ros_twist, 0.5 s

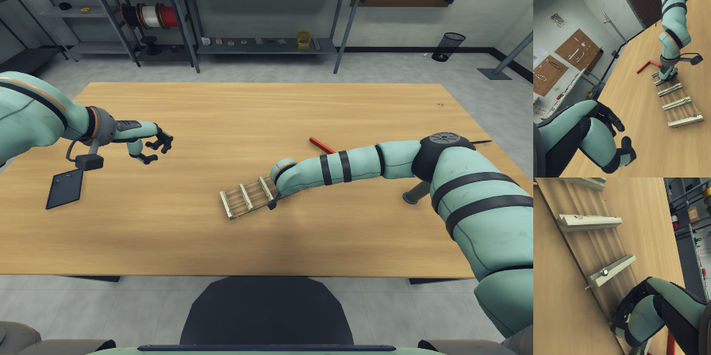R 465 -68 15, -4 -40 -92, 85 46 -24, 0, tips 15 33 90, 16 43 92, 5 36 54. L 422 246 251, 1 0 -100, -82 58 -1, 4, tips 14 -27 91, 15 -51 92, 5 -36 62. Base. Head 0 48. Camera 145 1 579, 55 0 -83, 0 -100 0

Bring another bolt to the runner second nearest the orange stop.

right_twist: {linear: {x: -0.005, y: 0.012, z: 0.044}, angular: {x: 0.00, y: 0.00, z: 0.00}}
right_gripper: {position: 0.000}
right_thumb: {thumb_x: 0.000, thumb_y: 0.000, thumb_z: 0.000}
right_index: {index_x: 0.000, index_y: 0.000, index_z: 0.000}
right_middle: {middle_x: 0.000, middle_y: 0.002, middle_z: -0.001}
left_twist: {linear: {x: 0.000, y: 0.000, z: 0.000}, angular: {x: 0.00, y: 0.00, z: 0.00}}
left_gripper: {position: 0.004}
left_thumb: {thumb_x: 0.000, thumb_y: 0.000, thumb_z: 0.000}
left_index: {index_x: 0.000, index_y: 0.000, index_z: 0.000}
left_middle: {middle_x: 0.000, middle_y: 0.000, middle_z: 0.000}
cmd_vel: {linear: {x: 0.000, y: 0.000}, angular: {z: 0.000}}
head: {pan: 0.00, tilt: 0.00}
